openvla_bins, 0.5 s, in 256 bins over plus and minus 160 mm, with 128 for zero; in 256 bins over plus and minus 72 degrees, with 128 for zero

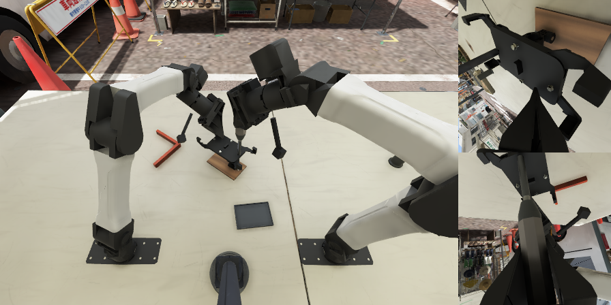R 32 -83 569, -54 -2 84, -71 54 -45, 30. L -28 -57 712, 73 52 44, -45 -11 88, 0. Camera 639, 0 -62 -78

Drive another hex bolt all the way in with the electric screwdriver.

128 128 129 128 128 128 68 128 128 128 128 128 128 0
